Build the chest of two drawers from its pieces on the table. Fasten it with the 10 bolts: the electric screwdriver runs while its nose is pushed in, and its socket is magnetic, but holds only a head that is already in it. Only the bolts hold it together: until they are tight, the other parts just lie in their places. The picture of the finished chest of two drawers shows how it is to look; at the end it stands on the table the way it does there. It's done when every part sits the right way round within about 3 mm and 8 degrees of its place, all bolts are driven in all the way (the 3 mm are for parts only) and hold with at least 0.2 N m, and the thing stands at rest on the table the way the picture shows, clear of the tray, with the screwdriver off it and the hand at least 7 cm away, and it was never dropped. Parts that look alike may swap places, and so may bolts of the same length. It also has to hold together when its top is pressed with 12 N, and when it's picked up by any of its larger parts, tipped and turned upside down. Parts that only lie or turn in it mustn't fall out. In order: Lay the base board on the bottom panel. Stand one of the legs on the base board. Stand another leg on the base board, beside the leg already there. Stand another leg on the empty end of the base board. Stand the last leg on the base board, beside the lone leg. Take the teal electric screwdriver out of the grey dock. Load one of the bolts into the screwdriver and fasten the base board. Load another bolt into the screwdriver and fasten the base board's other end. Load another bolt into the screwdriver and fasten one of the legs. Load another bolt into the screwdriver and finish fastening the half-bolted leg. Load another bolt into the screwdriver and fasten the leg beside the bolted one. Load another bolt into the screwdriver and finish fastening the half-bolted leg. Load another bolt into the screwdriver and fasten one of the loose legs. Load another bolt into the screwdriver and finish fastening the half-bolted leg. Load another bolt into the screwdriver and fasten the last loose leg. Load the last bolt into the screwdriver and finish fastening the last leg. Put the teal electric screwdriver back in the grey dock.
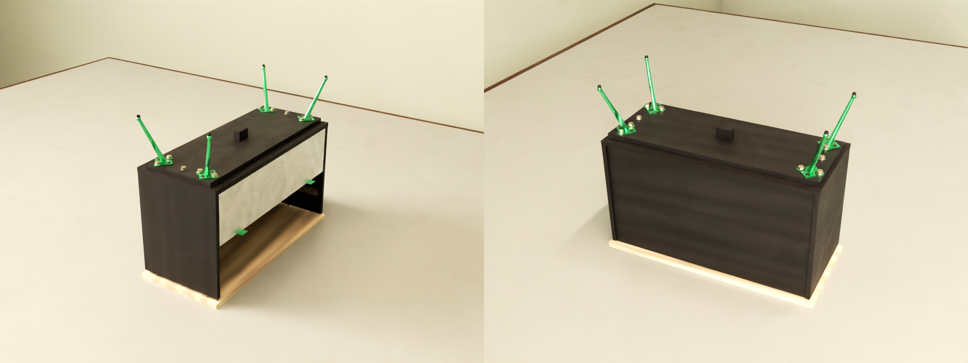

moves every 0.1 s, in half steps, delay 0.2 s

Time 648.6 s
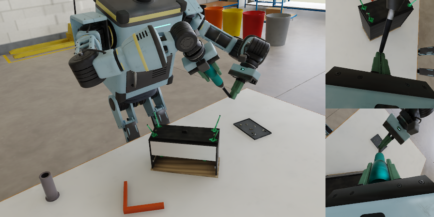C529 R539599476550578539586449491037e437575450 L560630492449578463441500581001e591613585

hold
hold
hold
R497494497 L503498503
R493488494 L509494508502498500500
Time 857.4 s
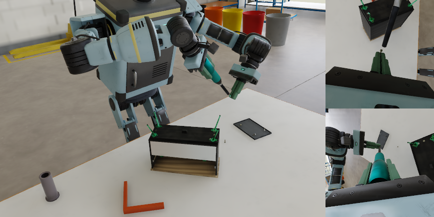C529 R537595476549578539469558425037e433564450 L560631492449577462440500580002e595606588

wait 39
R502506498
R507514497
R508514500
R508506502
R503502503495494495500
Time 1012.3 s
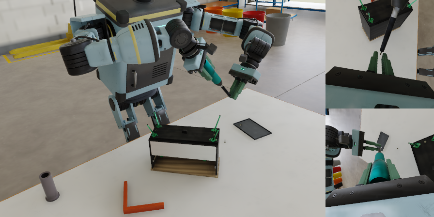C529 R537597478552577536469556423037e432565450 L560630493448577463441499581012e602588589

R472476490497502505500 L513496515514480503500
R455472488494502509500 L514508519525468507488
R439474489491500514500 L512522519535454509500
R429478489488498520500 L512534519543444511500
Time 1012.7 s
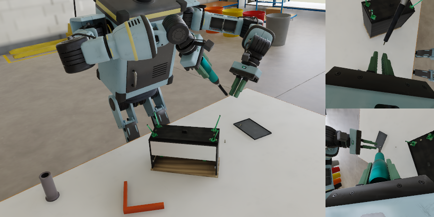C529 R531593476549580533466553422037e428561450 L562630495451580464430489571011e603586591

R426478492485500521500 L510540519543438511500e502488498
R427480497485500523500e472458508 L508544518543434511500
R431482497484500525500 L508544518541434509500
R431486496484500525500 L510544521540432506500
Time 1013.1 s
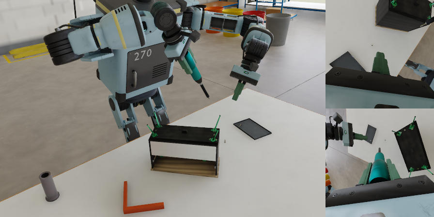C529 R516588474535590525459539417036e421554450 L565638499459586470410466526000e603584591

R430494493484500525500 L509546522538432506500
R428494493485500523500 L508540518536430506500
R428494495487500524500 L508540518534430503500
R429496497487500524500 L508542518533428501500
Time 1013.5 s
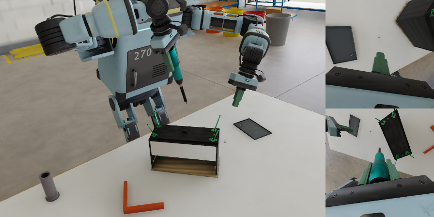C529 R501586473518597513454520414037e416548452 L567648504468592477413462469000e603584590

R436502501485500523500 L512542521531428500500
R447512501488500520500 L514542521527426500500
R459528499491500514500e485500501 L514542519525426497500
R474540498496500509500 L510542519525426497500e498506489
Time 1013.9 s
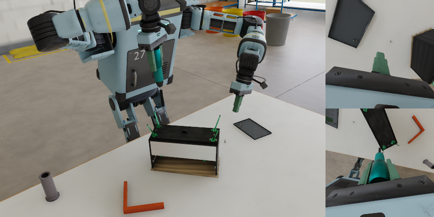C529 R487587473502600503452503413037e412546453 L569657508478596484444475421000e602586589

R488544497 L510540519523426497500
R498534498 L513534517520424494500
R500528500500500500500 L511544525518424492500
R502512502 L513540523516426491500
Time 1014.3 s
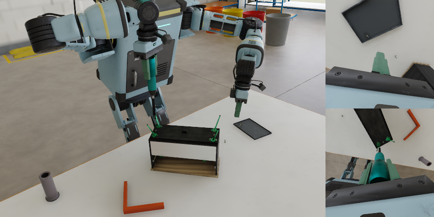C529 R483596472498600501452500413037e410549453 L572666512488599492495491400000e601588586

R502504502 L510536521514428491500
L509532516510436490500
L506526511508454493500e496508491
L504516509505472495500
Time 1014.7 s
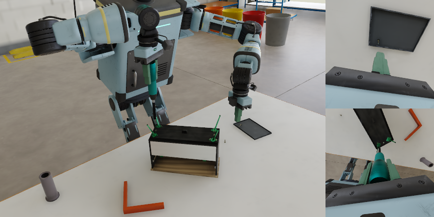C529 R484598472498600501452500413037e410550452 L574674516498600498546499411000e600593585

hold
L500502502500496500500
hold
L500500500500500500500
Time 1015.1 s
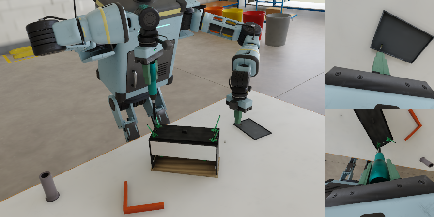C529 R484598472498600501452500412037e410550452 L575676517500600500557500418000e600593585

hold
hold
hold
hold
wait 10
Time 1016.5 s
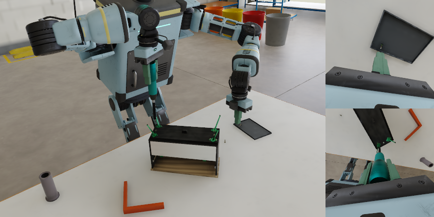C529 R484598472498600501452500412037e410550452 L574676517500600500557500418000e600593585

hold
hold
hold
hold
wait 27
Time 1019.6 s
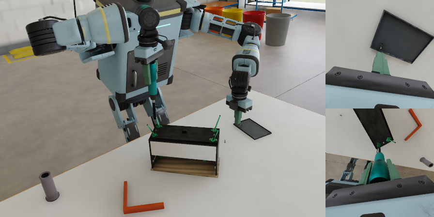C529 R484598472498600501452500412037e410550452 L575676517500600500557500418000e600593585

hold
hold
hold
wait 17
R500506500 L505502503
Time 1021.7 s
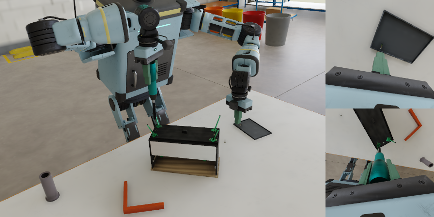C529 R484598472498600501452500412037e410550452 L575676517500600500557500418000e600593585

R502514500 L509506506
R500518500 L514510511500498500500
R500518500 L517514514500496500500
R500514500 L516514512
R500510502 L511512506498498500500
